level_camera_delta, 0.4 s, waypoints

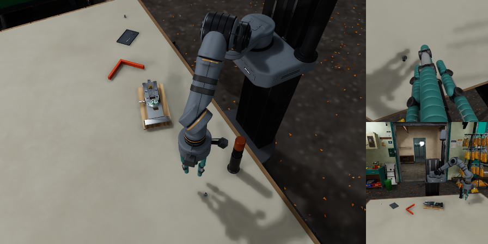R 24 927 474, 0 100 0, -71 0 70, 38. Base. Camera 1025, -1 81 59, 100 2 0

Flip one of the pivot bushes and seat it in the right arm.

R499500501500500500500 B500518500
